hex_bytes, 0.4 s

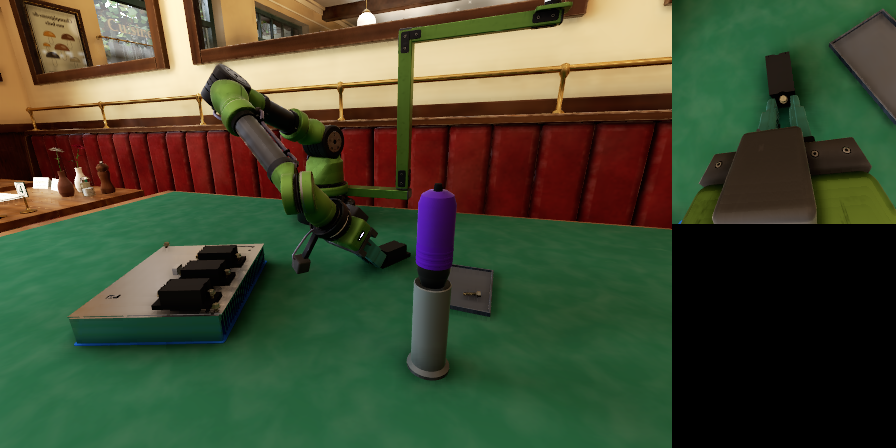R 61 259 583, 55 70 46, 65 0 -76, 19. Camera 283, -1 31 95, 100 4 0

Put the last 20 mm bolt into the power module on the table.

8D08926EE87E742929BF3
